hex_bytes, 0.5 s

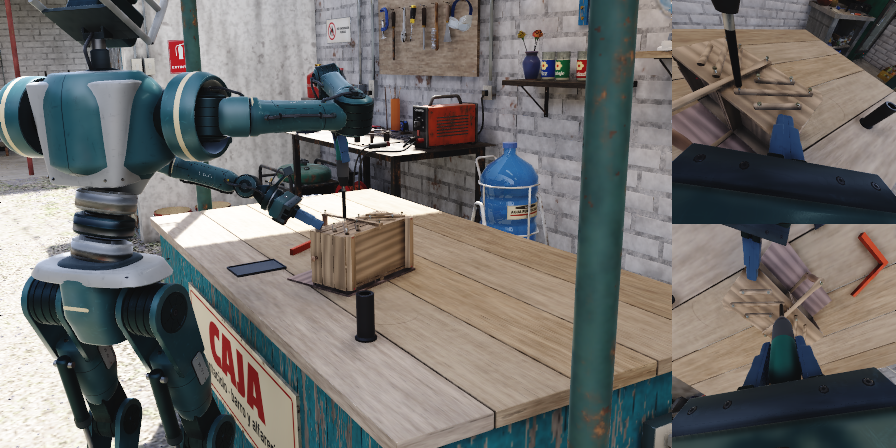R 10 267 1809, 16 99 4, -26 0 97, 32. L -61 431 1747, 86 47 -19, -22 1 -98, 0. Base. Camera 599, -1 24 97, 100 3 0

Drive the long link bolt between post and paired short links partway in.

7FF82080E7507E641AFFF800800800800800800FFF800800800
